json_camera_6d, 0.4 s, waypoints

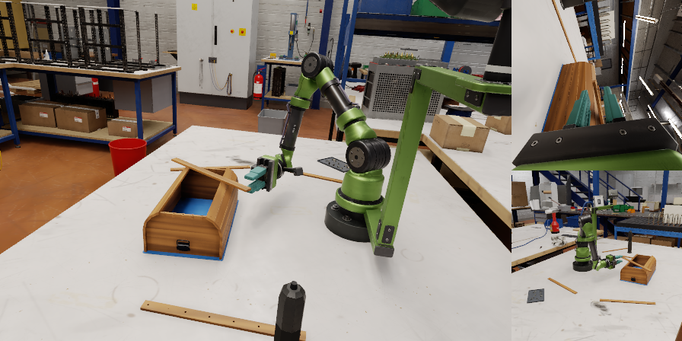R -15 35 925, -49 29 -82, 7 -93 -36, 27. Camera 493, 7 -93 -37
{"arm": {"position": [-0.015, 0.035, 0.925], "rotation": [0.869, 0.235, -0.436, 0.068, -0.929, -0.363], "gripper": 0.027}}

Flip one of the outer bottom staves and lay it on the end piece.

{"arm": {"position": [-0.031, 0.045, 0.897], "rotation": [0.871, 0.232, -0.434, 0.065, -0.928, -0.367], "gripper": 0.025}}
